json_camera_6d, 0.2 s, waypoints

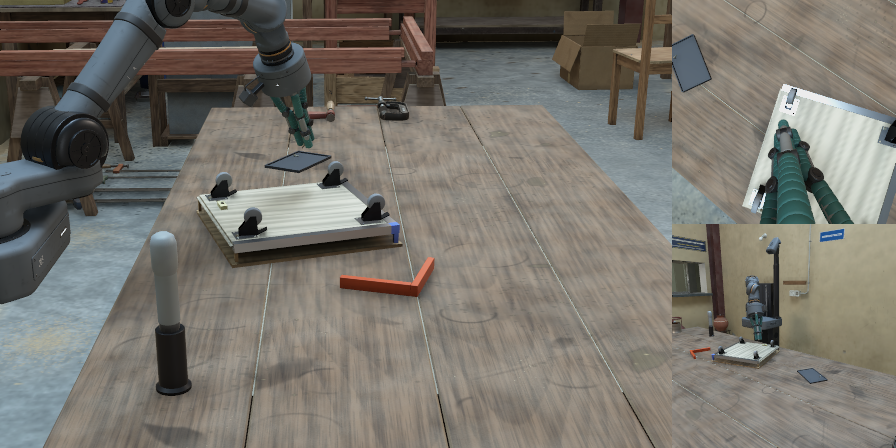R -61 -171 2016, 25 73 64, 96 -9 -27, 9. Base. Camera 649, -1 -94 -33
{"arm": {"position": [-0.061, -0.171, 2.016], "rotation": [0.136, -0.680, 0.720, 0.960, -0.090, -0.266], "gripper": 0.009}, "base": [0.000, 0.000, 0.000]}

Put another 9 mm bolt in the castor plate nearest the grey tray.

{"arm": {"position": [-0.042, -0.192, 2.039], "rotation": [0.039, -0.774, 0.632, 0.946, -0.175, -0.273], "gripper": 0.008}, "base": [0.000, 0.000, 0.000]}
